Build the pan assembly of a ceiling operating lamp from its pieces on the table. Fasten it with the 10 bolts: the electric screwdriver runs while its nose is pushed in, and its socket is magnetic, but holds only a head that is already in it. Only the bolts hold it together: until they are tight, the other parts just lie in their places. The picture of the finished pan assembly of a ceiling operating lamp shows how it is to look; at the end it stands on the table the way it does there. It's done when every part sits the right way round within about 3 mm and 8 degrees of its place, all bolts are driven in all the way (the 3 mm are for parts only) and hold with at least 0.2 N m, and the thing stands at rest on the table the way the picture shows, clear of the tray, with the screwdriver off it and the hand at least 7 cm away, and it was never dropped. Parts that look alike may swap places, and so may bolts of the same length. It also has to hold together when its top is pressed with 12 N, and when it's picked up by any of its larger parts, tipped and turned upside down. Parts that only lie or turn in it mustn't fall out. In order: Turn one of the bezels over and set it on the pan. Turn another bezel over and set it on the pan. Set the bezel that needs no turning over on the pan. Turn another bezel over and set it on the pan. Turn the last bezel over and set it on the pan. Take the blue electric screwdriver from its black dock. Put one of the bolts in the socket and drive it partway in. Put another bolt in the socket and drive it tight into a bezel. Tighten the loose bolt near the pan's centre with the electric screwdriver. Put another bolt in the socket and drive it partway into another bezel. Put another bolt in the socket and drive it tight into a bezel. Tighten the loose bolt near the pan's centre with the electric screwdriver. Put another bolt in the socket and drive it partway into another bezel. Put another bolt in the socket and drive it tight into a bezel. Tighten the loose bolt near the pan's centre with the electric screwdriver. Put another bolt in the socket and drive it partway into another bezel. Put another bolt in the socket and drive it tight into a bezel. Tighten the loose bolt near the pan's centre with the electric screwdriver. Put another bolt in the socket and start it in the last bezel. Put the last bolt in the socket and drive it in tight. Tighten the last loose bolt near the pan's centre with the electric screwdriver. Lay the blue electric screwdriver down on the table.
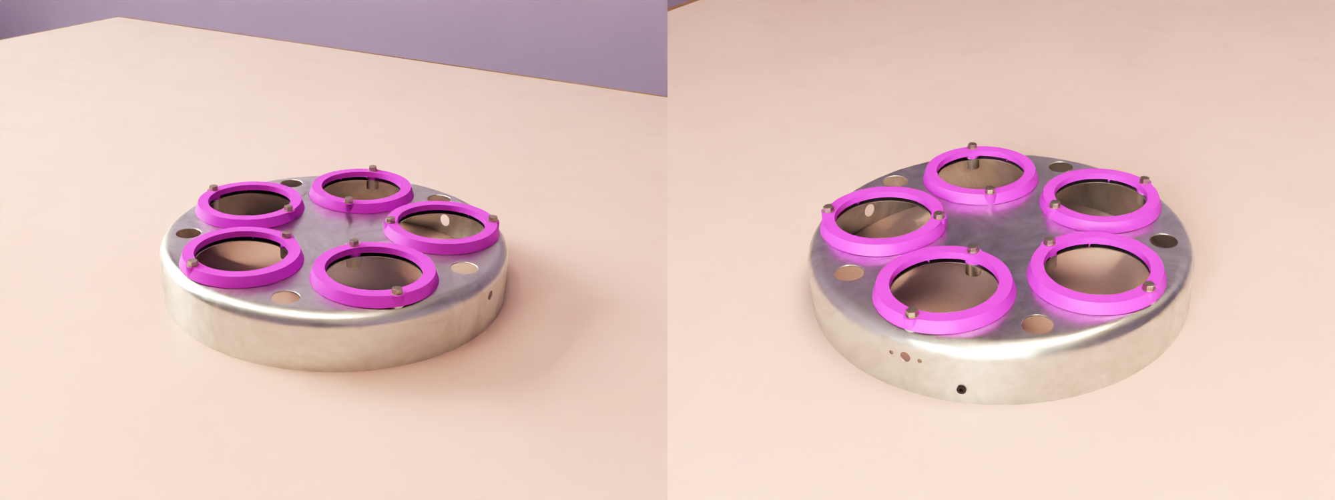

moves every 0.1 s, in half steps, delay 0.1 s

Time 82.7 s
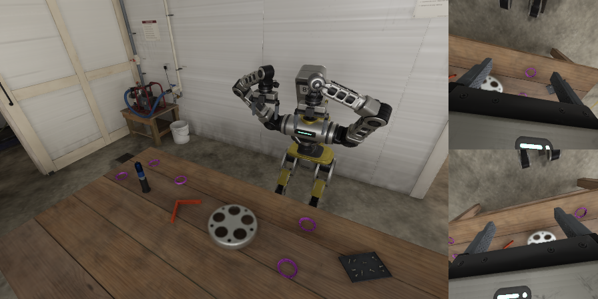C533 R546620511500600500583500445110e520600569 L589623472500600500583500445110e652602460

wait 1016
R500496500 L500496500
R500488500e500488500 L500488500e500488500
R500474500e500472500 L500474500e500472500
R500462500e498458501 L500460500e502458499
R500452500e498450501 L500450500e502450499
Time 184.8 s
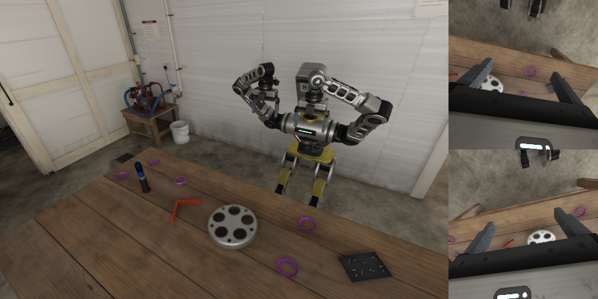C533 R546615511500600500583500445110e521594569 L589617472500600500583500445110e652596460

R500442500e498440501 L500442500e501442497
R500436500e498432501 L500436500e501434497
R500432500e494426502 L500434500e501426494
R500432500e488420500 L500432500e502422489
R500434500e482420498 L500434500e502420482
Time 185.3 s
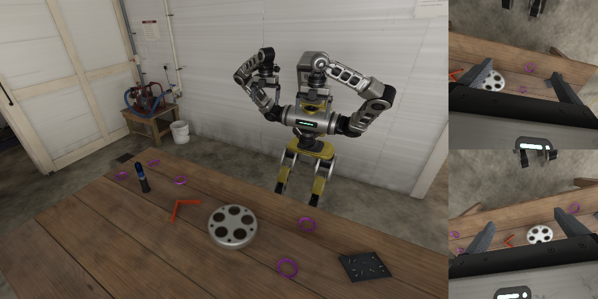C533 R546598511500600499583499445110e524579570 L589600472499600500583501445110e652581463

R501438502e473422496 L500440500e500424474
R500446500e467428493 L500448500e500430467
R500456500e462436489 L500458500e499438462
R500470500e462450489 L499470498e499450462
R498484501e463466491 L497484499e499466465
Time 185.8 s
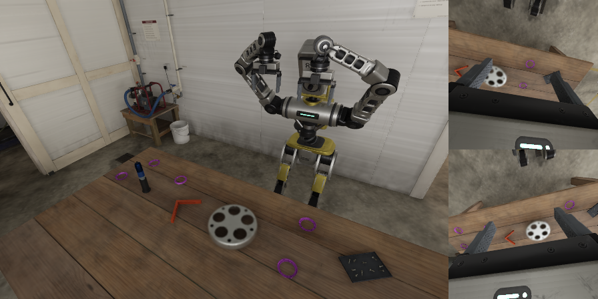C533 R546585511500600499583499445110e524567570 L590588472499600500583501445110e652569463

Re472480494 Le500480474
hold
hold
hold
L500498500
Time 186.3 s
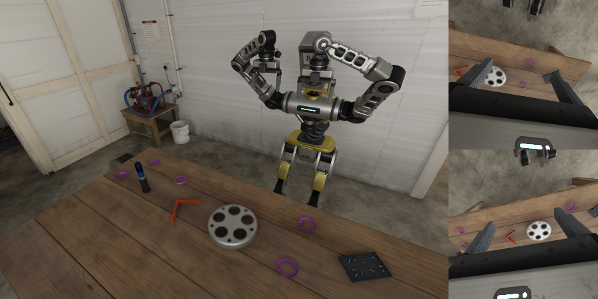C533 R546585511500600500583500445110e520564569 L589587472500600500583500445110e652566460

hold
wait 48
R501500497 L502500499 B500500504
R504500492500498500500 L508500497500498500500 B500500513
R508500487500494500500 L516500495500494500500 B500500520
R508500487 L516500495 B500500516
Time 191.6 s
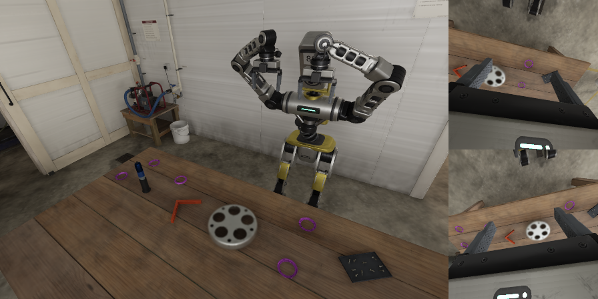C533 R547585508500600500585500447110e520564565 L592587471500600500585500448110e656566461

R502500496 L502500499 B504500506
R492500510500504500500 L489500505500504500500 B514500500
R489502512500506500500 L482500505 B529500499
R492502503 L486502497500504500500 B542500500
R496502498 B553500500
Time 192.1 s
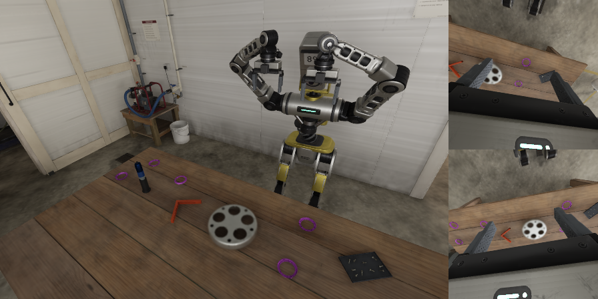C533 R544585501499600499586500448110e514564555 L589587464500600500586500449110e650566452

B559500500
B561500500
R499500498 B559500500
B555500500
B546500500
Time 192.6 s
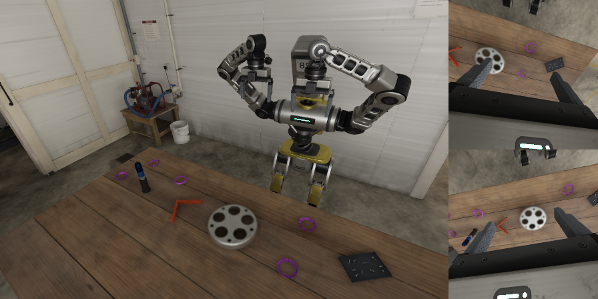C533 R527585474500600500586500448110e498564528 L572587437500600500586500448110e634566425

B534500500
B521500500
L503498505500500500500 B510500499
R502498506 L499498506 B512500494
R497500509500502500500 L493500504500502500500 B522500487
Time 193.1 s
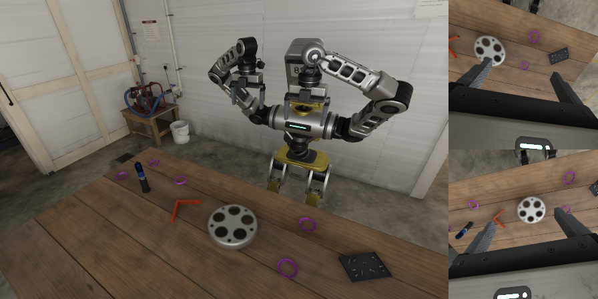C533 R520585462500600500585500448110e492564519 L565587425500600500585500448110e627566415

R490502507500506500500e501498516 L486502500500504500500 B530500483
R489504502 L485504495502504499500 B526500486
R501498502500500500500 L498500501500500500500
R509496499500496500500 L512496504
R511498495 L516496502498496501500
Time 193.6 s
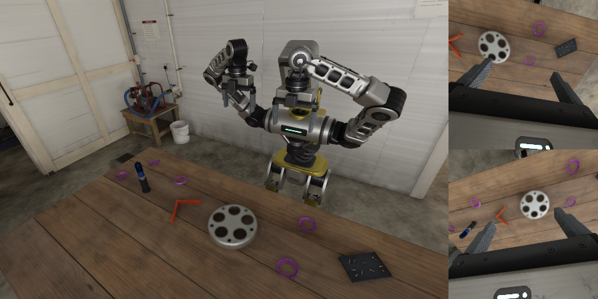C533 R512585457500600500582500443110e487564516 L554588417500600500582500443110e618566406

R506500491500498500500 L509500496
R498502494500498500500
hold
hold
hold
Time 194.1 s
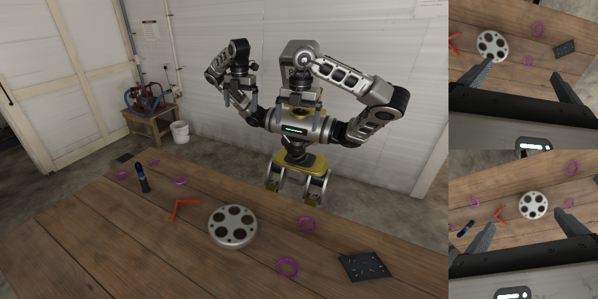C533 R513585457500600500583500445110e488564515 L557587418500600500583500445110e619566406

L500500500
hold
L500500500
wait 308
L500502500
L500518493500498500500e511500498
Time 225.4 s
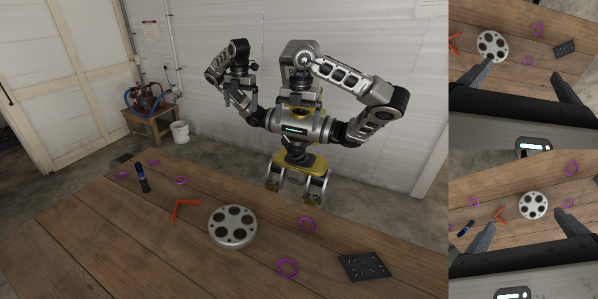C533 R513585457500600500583500445110e488564515 L557588417500600500583500445110e619567406

L500540486500496500497e521502496
L499566477500492500500
L496584469500490500500
L494592466500490500500e515532468
L492594467500490500496
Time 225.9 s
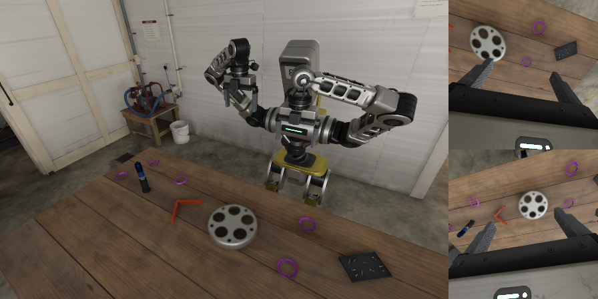C533 R513585457500600500583500445110e488564515 L556606411500600500587500451107e624571400

L492594467500490500500
L492596467500490500497
L494596466500490500500e507532474
L495596467500488500500
L496596469500488500500
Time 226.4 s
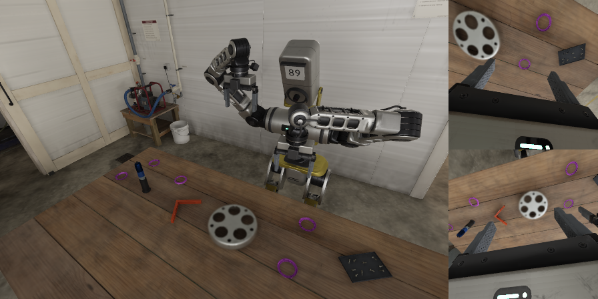C533 R513585457500600500583500445110e488564515 L554631402500600500591500459100e625581393

L496598469500490500496
L495596467499490503500e500538481
L495594467499490503500
L496594469500490500500
L496596469500490500496
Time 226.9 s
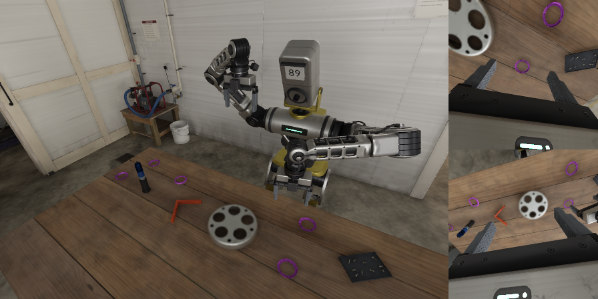C533 R513585457500600500583500445110e488564515 L553657394500600500595500468096e624592387

L495594467500490500500e486538485
L492592467500490500500
L491590468498490501500
L491590465498490501496
L493588457500492500500
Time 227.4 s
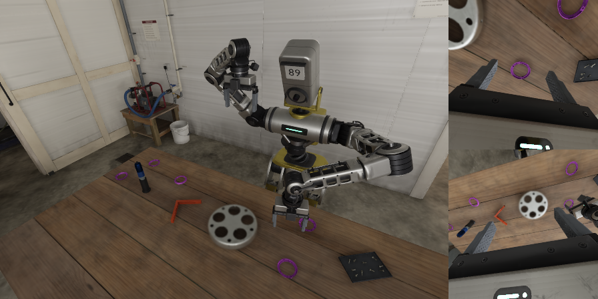C533 R513585457500600500583500445110e488564515 L551682385500600500597500477088e619604384

L492584448500494500500e477546494
L490572437498496501500
L489556433498496501500
L492540443
L495524460
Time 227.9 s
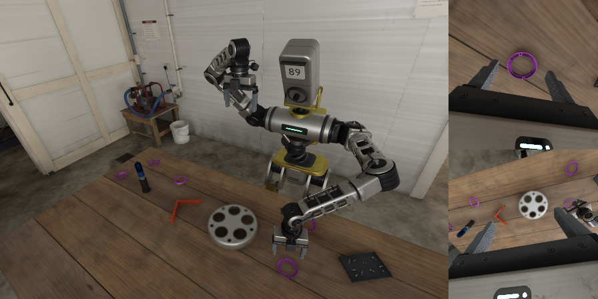C533 R513585457500600500583500445110e488563515 L549700369500600501598500482088e613616383

L497510481
hold
L499498498
hold
hold
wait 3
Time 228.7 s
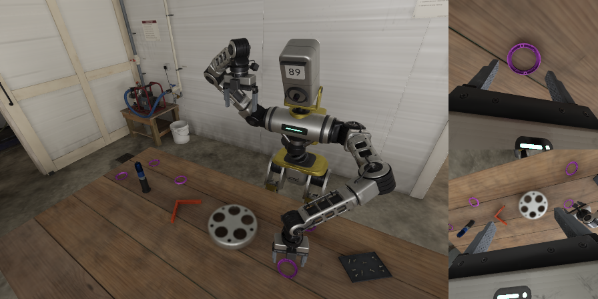C533 R513585457500600500583500445110e488563515 L548701367500600500598500482088e612617383

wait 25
L500508500500500500497
L501526502
L502538503
L502538503
L501532502
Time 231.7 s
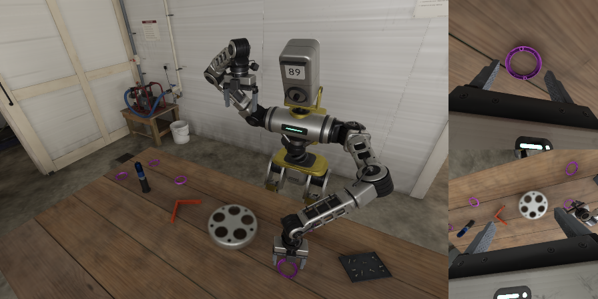C533 R513585457500600500583500445110e488563515 L548707367500600500598500482085e612621383

L500528500
L500520500
L500510500
L500502500e497494499
Re502504499
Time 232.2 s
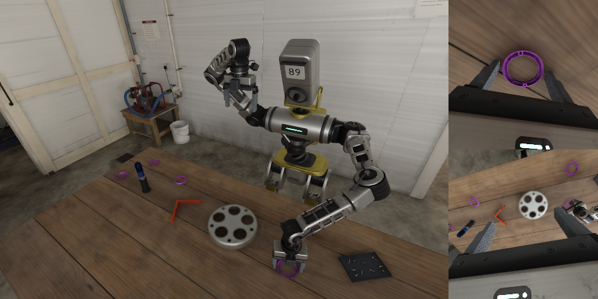C533 R513585457500600500583500445110e488564515 L549712367500600500598500482085e610623383

L500498500500502500500
hold
L501502502500500500495
hold
L500500500500500500495
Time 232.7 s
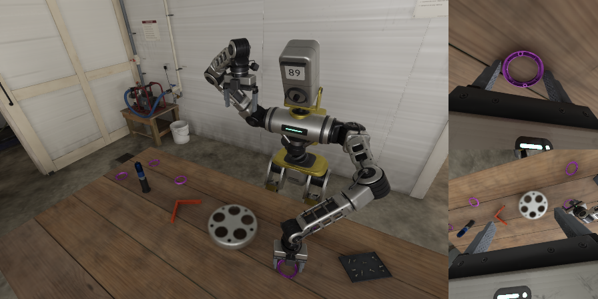C533 R513585457500600500583500445110e488564515 L549712367500600500598500481080e610622383

hold
L500500500500500500495
hold
L500500500500500500495
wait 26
R502502499499502498500
R507504496499504496500
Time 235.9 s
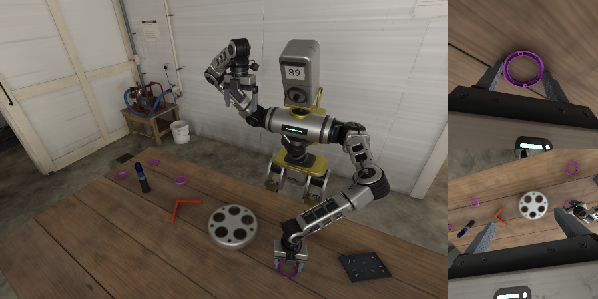C533 R513585457500600500583500445110e488564515 L549712367500600500598500481074e610622383

R512508492499506491500
R516510487498510487500
R522512486498512482500
R530514483497516478500
R535516480499520472500
